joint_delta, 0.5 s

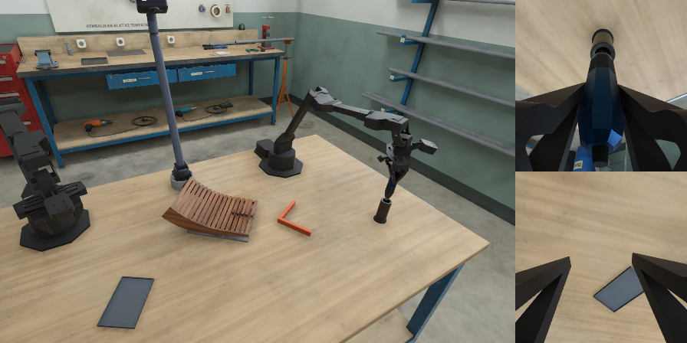R joints 16 -20 118 0 82 0, 303 -401 186, 1 0 -100, -28 96 0, 56. L joints -11 26 61 -7 85 40, 560 598 191, 12 16 -98, -79 62 0, 27. Camera 1048 -253 751, -72 43 -54, 49 87 4

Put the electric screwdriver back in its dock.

L499498531496472504490
